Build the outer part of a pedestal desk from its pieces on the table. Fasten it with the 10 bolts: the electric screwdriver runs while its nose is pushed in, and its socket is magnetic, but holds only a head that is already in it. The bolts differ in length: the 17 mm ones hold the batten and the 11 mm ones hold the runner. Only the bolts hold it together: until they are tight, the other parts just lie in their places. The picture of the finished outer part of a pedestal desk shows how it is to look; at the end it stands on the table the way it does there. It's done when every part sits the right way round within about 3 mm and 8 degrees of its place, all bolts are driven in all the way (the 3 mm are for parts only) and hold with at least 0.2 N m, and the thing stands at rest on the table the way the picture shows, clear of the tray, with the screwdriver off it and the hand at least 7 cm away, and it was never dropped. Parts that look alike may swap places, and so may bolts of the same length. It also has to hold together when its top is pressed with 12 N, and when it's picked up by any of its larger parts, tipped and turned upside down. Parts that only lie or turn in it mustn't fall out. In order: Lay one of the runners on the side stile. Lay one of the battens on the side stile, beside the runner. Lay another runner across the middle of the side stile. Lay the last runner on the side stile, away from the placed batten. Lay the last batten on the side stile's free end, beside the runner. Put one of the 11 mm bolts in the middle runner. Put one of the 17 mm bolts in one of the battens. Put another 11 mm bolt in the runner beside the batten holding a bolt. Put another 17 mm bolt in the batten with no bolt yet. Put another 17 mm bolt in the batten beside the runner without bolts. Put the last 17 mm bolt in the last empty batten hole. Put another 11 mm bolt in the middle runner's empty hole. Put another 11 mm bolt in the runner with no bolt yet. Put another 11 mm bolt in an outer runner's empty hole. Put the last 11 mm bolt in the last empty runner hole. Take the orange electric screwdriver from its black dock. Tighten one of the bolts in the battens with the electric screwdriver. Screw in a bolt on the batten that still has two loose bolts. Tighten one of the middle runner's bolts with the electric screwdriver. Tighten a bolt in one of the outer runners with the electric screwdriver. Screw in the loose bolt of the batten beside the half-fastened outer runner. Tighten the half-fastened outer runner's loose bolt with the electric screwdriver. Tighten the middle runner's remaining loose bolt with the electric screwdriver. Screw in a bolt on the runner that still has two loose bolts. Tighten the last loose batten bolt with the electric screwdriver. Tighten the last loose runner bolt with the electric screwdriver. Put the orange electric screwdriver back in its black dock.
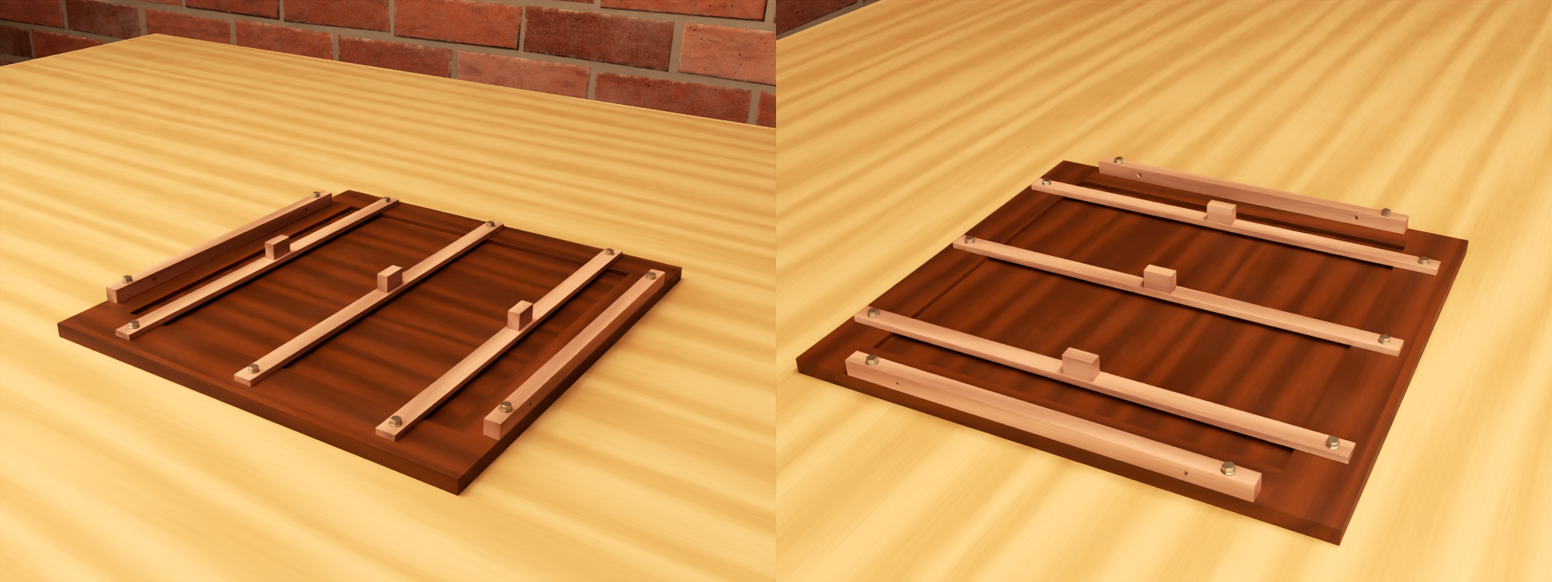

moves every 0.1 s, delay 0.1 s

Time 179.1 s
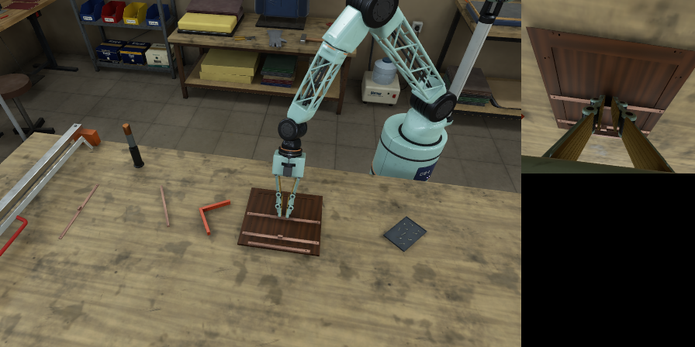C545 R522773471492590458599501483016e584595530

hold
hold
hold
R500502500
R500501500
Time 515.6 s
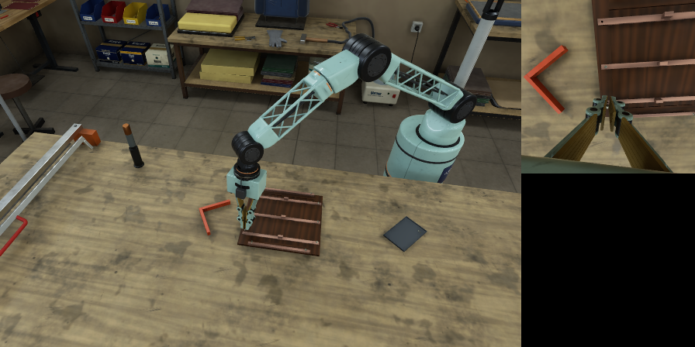C545 R485769452495599486593500464006e582631510

hold
R501500499
hold
hold
hold
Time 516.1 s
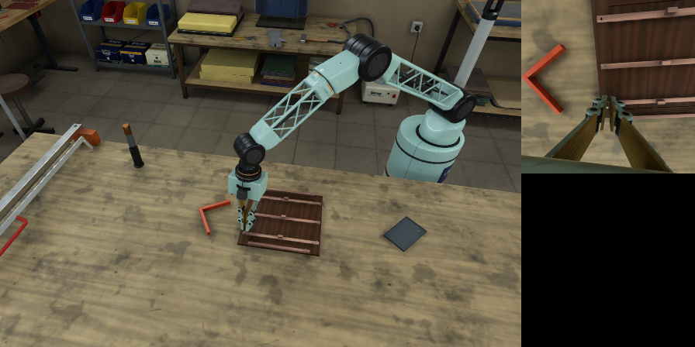C545 R485769451494599486593501464006e583630510

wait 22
R499502500
R499503500
R499505500
R500505500
R500507500
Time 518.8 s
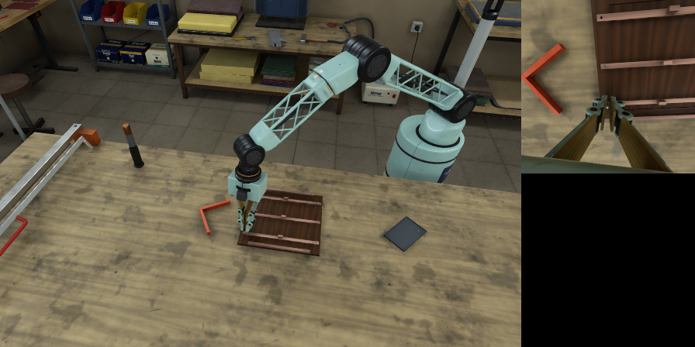C545 R485771451494599486593500465006e582631510

R500506500
R500505500
R500503500
R500504500
R500504500
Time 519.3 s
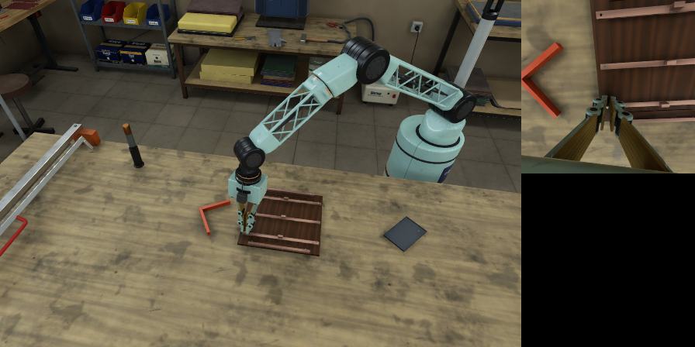C545 R485773451494599486593501464006e582632509

hold
hold
R500503500
hold
hold
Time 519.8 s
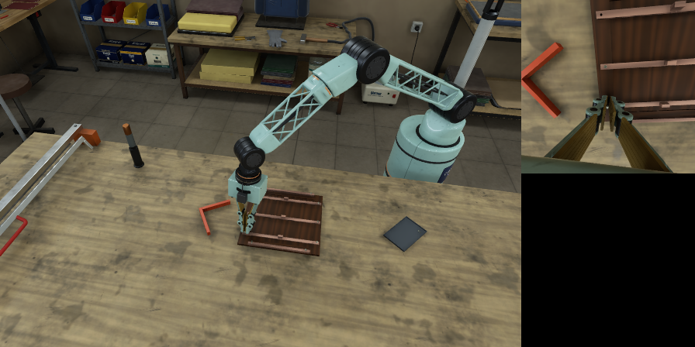C545 R485773451494599486594501465006e582632510

hold
hold
hold
hold
hold
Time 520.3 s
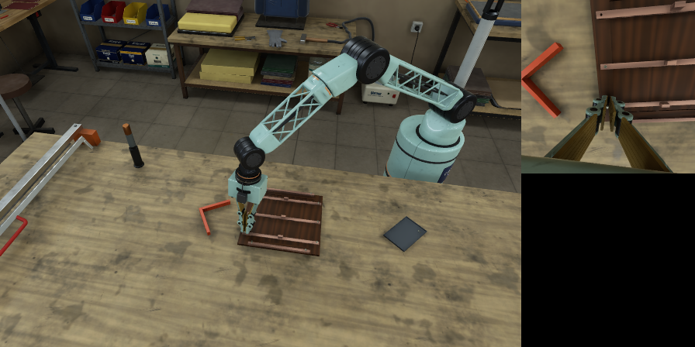C545 R485773451494599486594501465006e582632510

hold
hold
hold
hold
hold
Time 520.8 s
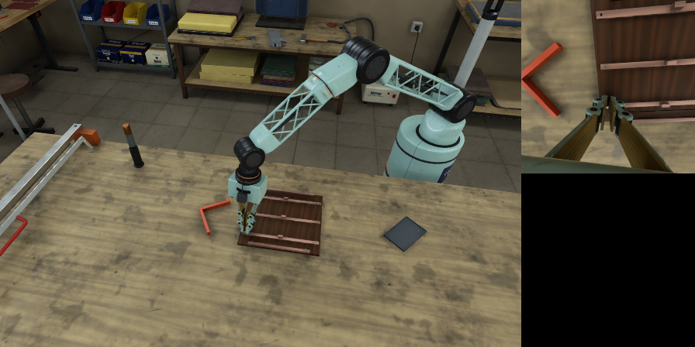C545 R485773451494599486594501465006e582632510

hold
hold
hold
hold
hold
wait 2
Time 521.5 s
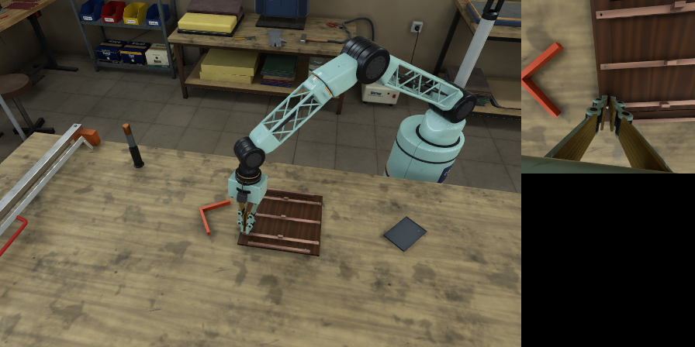C545 R485773451494599486594501465006e582632510

hold
hold
hold
hold
hold
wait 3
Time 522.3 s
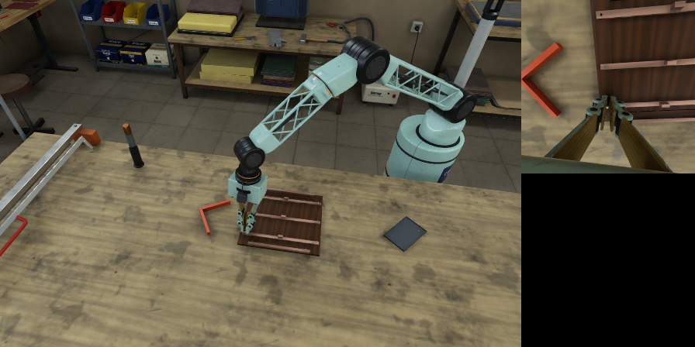C545 R485773451494599486594501465006e582632510

hold
hold
hold
hold
hold
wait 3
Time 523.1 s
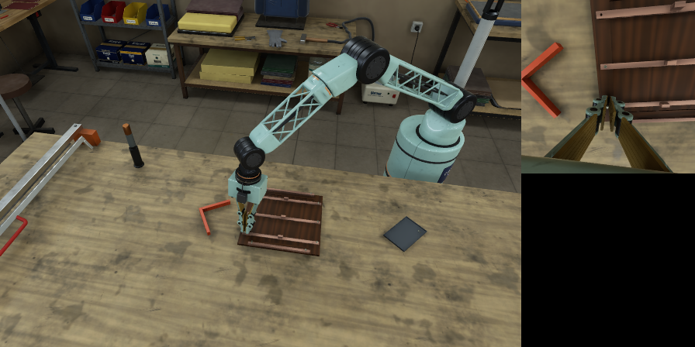C545 R485773451494599486594501465006e582632510

hold
hold
hold
hold
hold
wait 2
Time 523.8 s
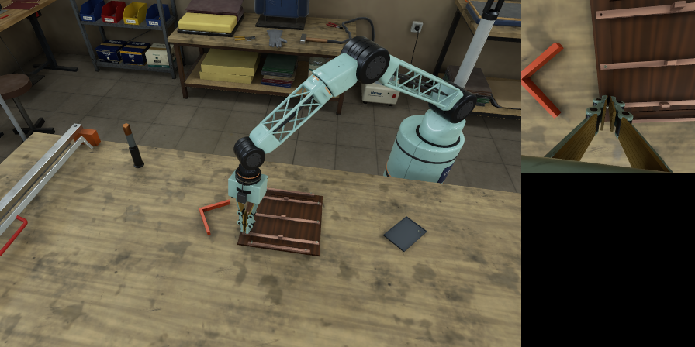C545 R485773451494599486594501465006e582632510

hold
hold
hold
R500502500
R500501500500500500508
hold
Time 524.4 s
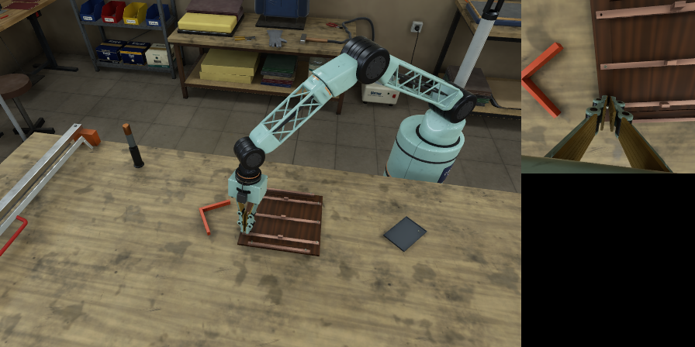C545 R485773451494599486594501465006e582632510

hold
hold
R500499500
R500494499
R502487499
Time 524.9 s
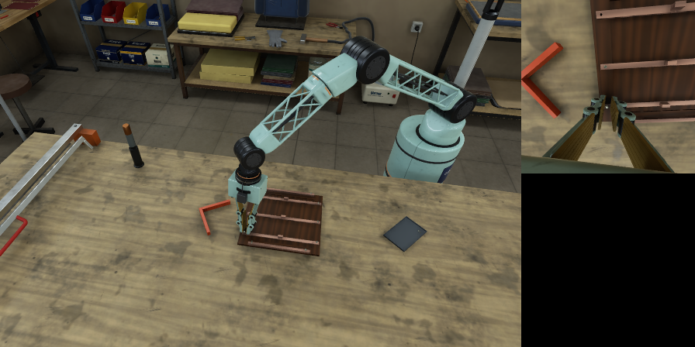C545 R485773451494599486594501465014e582632510

R509479500502502500500
R519474500503505499500
R532475498506508497500
R542480498508511496500
R547486497510514495500
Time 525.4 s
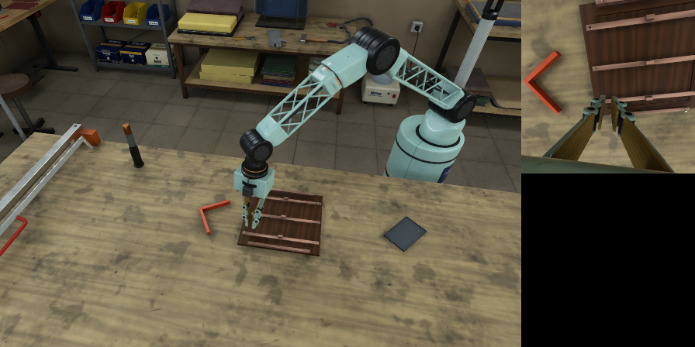C545 R493763451494599490591501458014e589623509

R547489498511515493500
R546493498511516492500
R547494499510516491500
R548495499509515490500
R547497499509515490500
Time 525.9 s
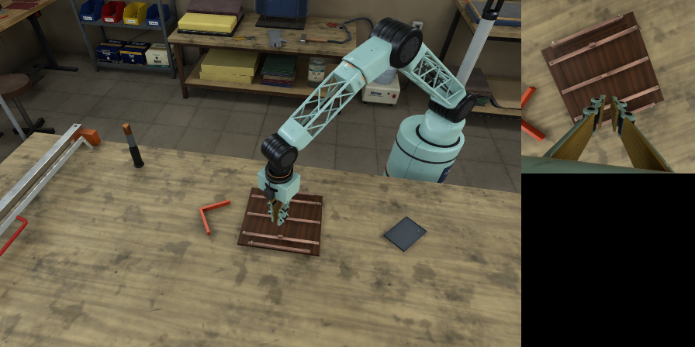C545 R520757450505600507574501433014e601614500

R547497499509516490500
R548496498508516489500
R549497498507516488500
R549498498506516488500
R549499499506516487500
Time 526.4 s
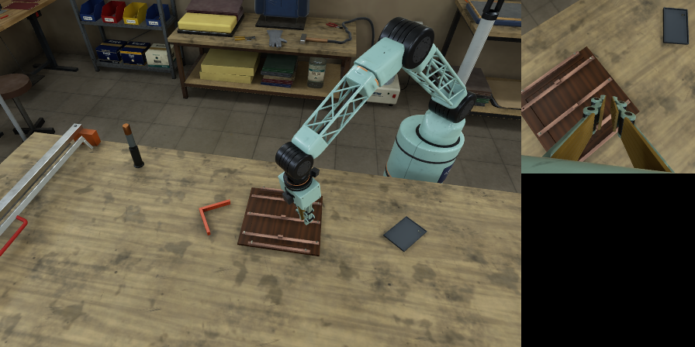C545 R543755449522596515554501416014e605612496

R549498500505516487500
R549500500504516487500
R549501501504516487500
R548502501503516486500
R548501501502516486500
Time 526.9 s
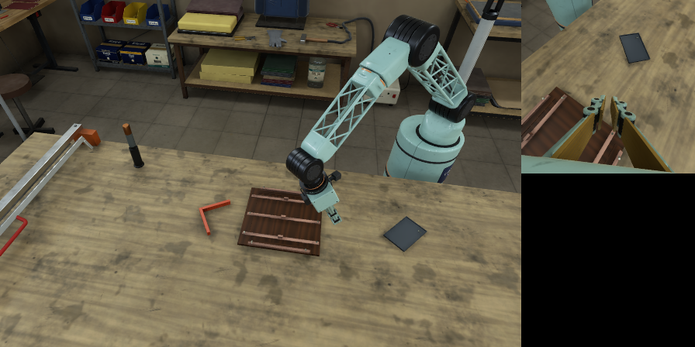C545 R572755449546588513525501403014e608610496

R547500502501516486500
R547500501500516487500
R547501502500516487500
R548503502499516487500
R546505503498516487500
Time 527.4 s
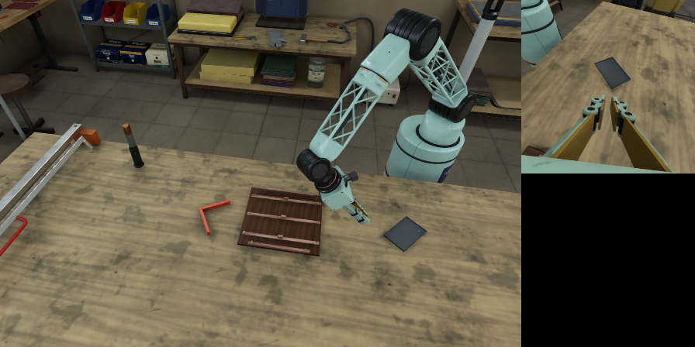C545 R598756450564576498497501400014e609606500

R545504504498517487500
R545504503497517487500
R545504503496516487500
R544506503496516488500
R542507503496516489500
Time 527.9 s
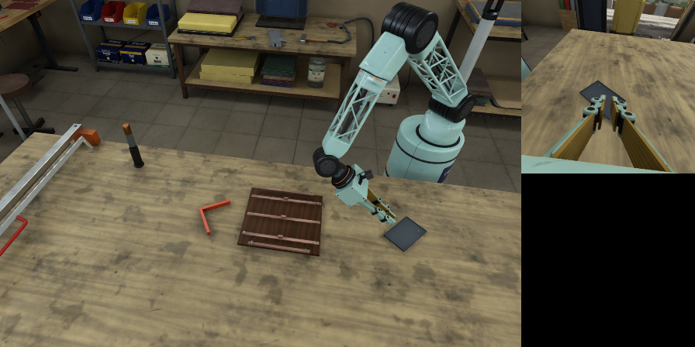C545 R620758451575562477470500404014e607604505

R543509503495516489500
R543512504495515490500
R543517504495513491500
R540521504495511493500
R526523503497507495500
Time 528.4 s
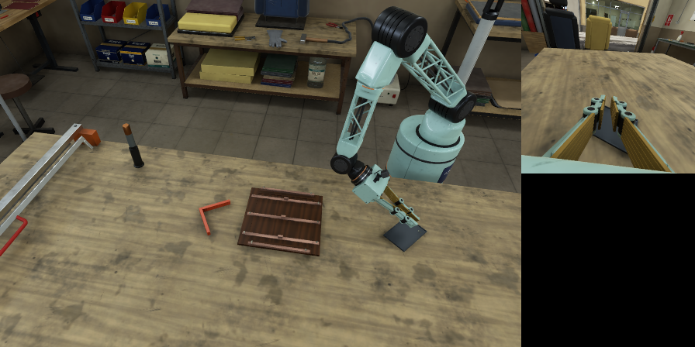C545 R645766453574544449444499417014e599613505

R513521502499503497500
R504515501500501499500
R501509500
hold
hold
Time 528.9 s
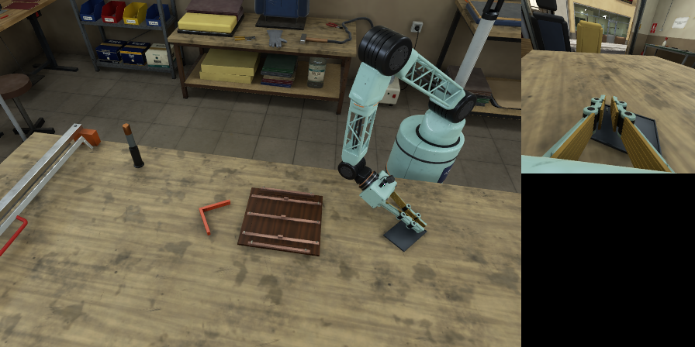C545 R651774453572540444439499421014e593621502

hold
hold
hold
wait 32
R500501500
R500503500
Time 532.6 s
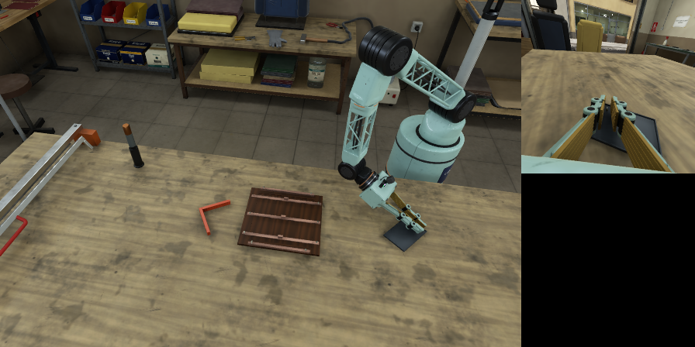C545 R651774453572541445439500420014e594621502

R500504500
R500505500
R500505500
R500505500
R500505500
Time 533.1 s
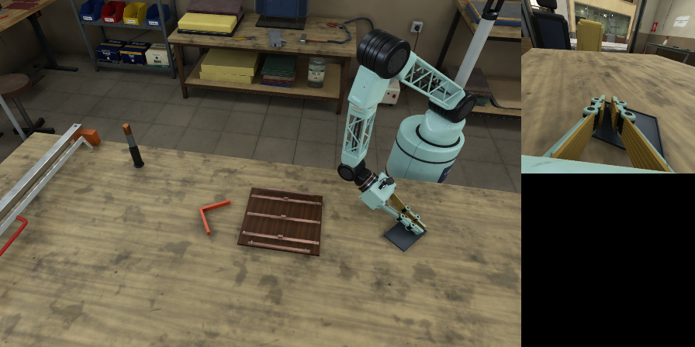C545 R651776453573541444439500420014e592623501

R500504500501500500493
R500503500
R501502500
R500500500
hold
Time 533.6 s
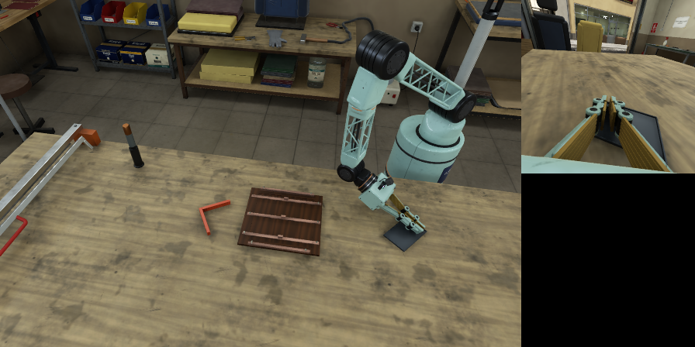C545 R651776453573540445439500420006e592624501

hold
R501501500
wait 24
R500500500
R500495500
R498486500500499501500
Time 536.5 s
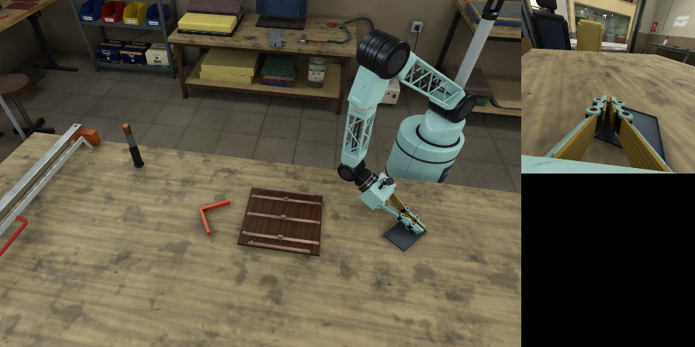C545 R651776453573541445439500420006e593622502

R491476502501497502500
R482472504502493503500
R471474507504488505500
R464479508505485507500
R462485509504483508500
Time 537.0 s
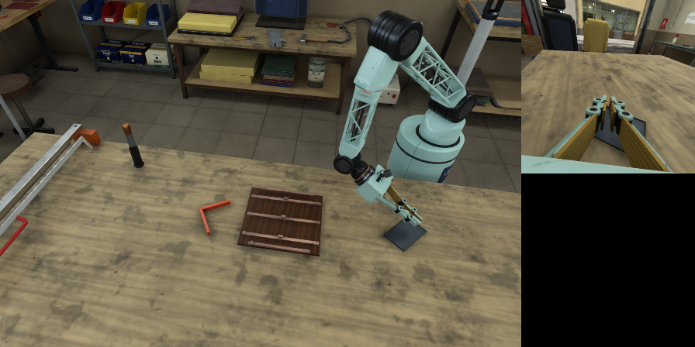C545 R641763456576548456449500414006e603607508

R462490508504483509500
R461493508504483509500
R461493509503482510500
R461496508502482510500
R461495509502483510500
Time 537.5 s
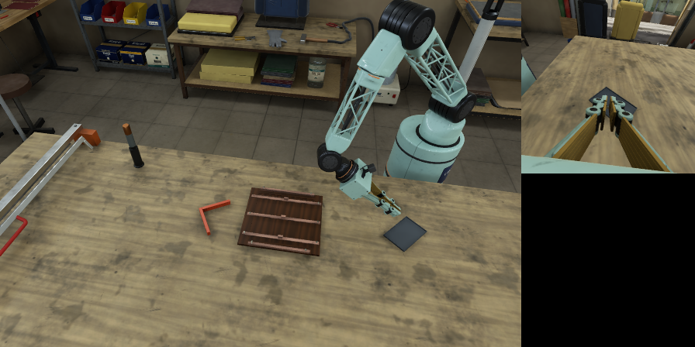C545 R620757460576563483479499402006e607603507

R459497509502483510500
R459498510501482510500
R459500510500482511500
R460500511500483511500
R459500511500483511500
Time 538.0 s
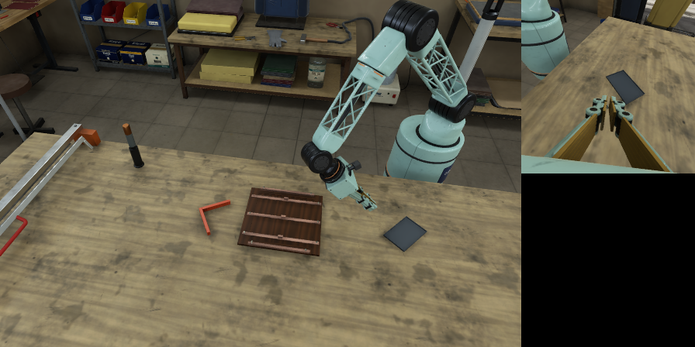C545 R599755466565576505509499400006e608603505

R459500512499482511500
R459499514498482511500
R458498515497482511500
R458500514497482511500
R458501513497483511500
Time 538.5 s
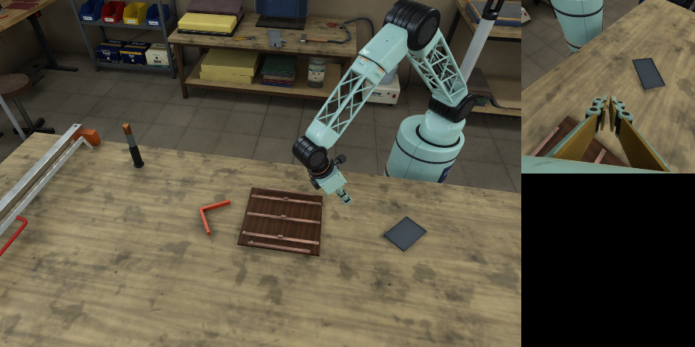C545 R579755472549585518537498407006e609602506

R458501513496483511500
R458501514495482510500
R458501513495482510500
R457503513494483510500
R457503512493483509500
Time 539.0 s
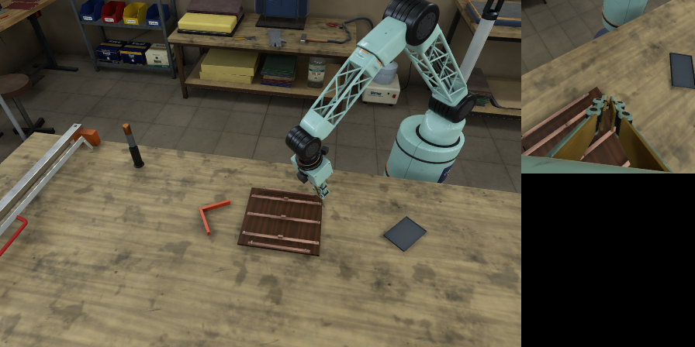C545 R556755480529593522563499423006e609600510

R456503513493482509500
R456502513493482509500
R457501515492483508500
R458502515491483507500
R459503514491483507500
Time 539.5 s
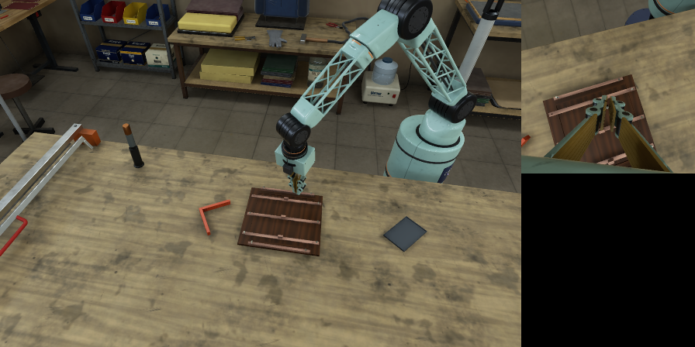C545 R531756488510599513586499449006e604599520

R459504513491483507500
R458506513490483506500
R458507513490483505500
R457509513490483504500
R456512513490484503500
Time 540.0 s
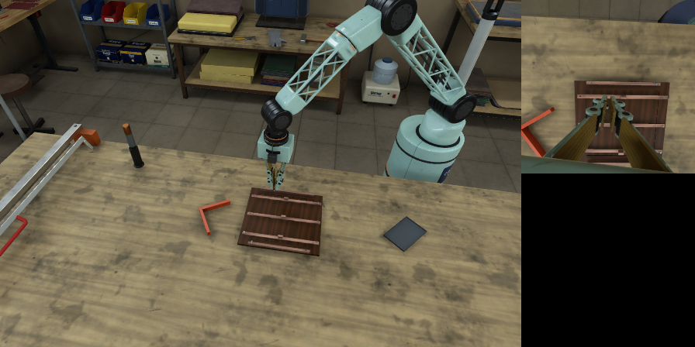C545 R511757494501600499597499475006e598601529

R457516513490486503500
R466522511492489502500
R477524508494493502500
R488522504
R497515502
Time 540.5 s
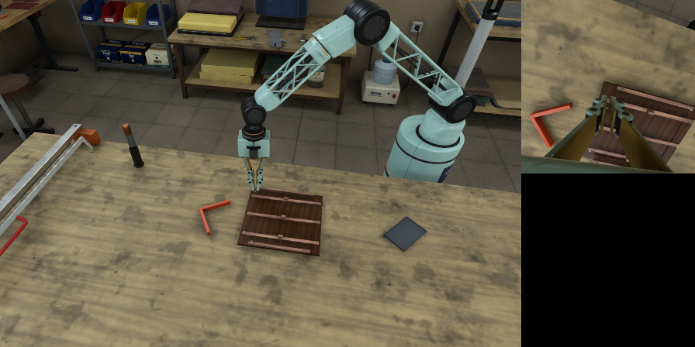C545 R492767500501599485600499499006e583615538

hold
R501502501500500501500
hold
hold
hold
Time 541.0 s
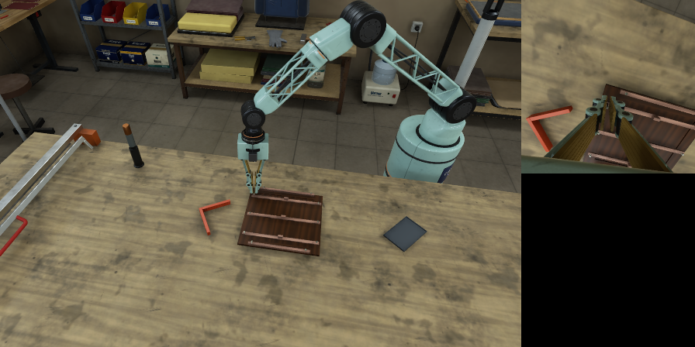C545 R492770500499599484600500499006e582615538

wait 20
R500501500
R500502499
R499503499
R499504499
R500506500
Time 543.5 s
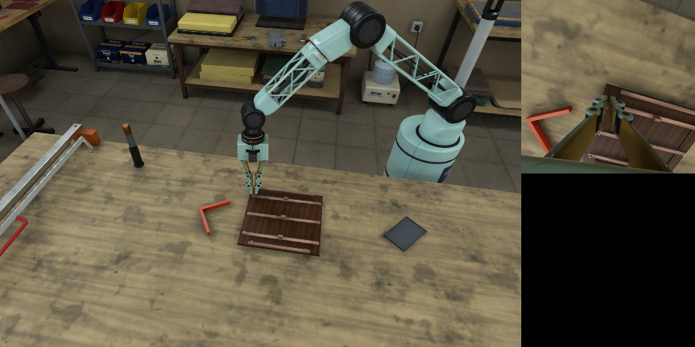C545 R491771500500599484600500499006e582616538

R501507500
R500507500
R500507500
R500507500
R500507500
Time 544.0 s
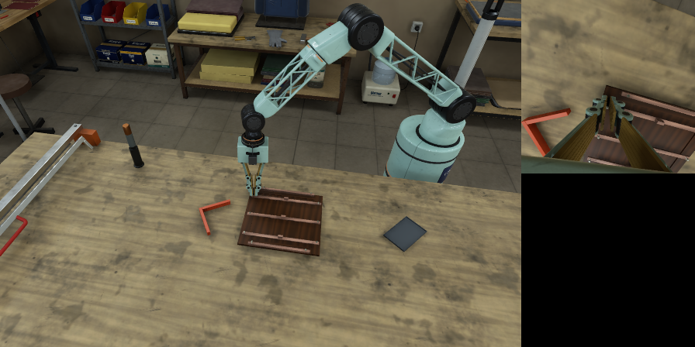C545 R491774500499599484600501499006e581617538

hold
R501505500
R501503500
hold
R501502500
hold
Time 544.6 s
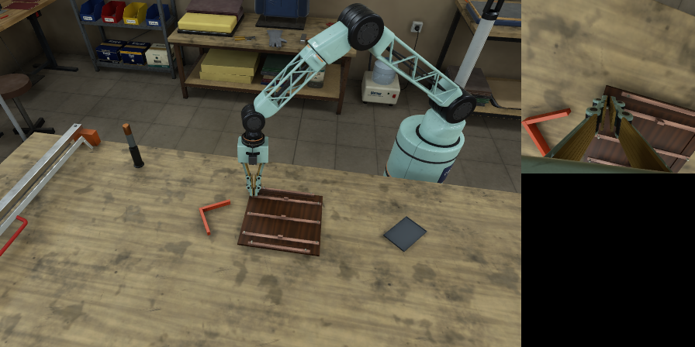C545 R491774500499599484600501499006e581617538

hold
hold
hold
hold
hold
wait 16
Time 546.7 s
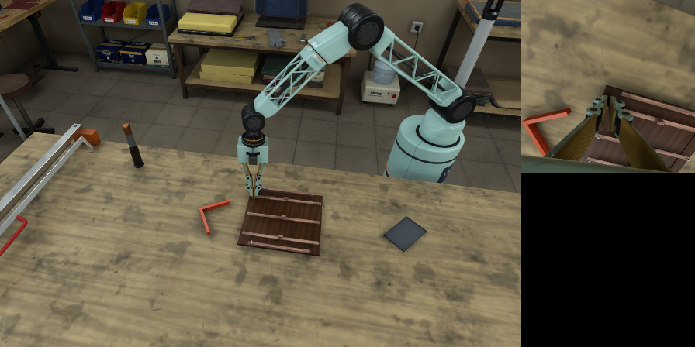C545 R491774500499599484600501499006e581617538

hold
hold
hold
hold
hold
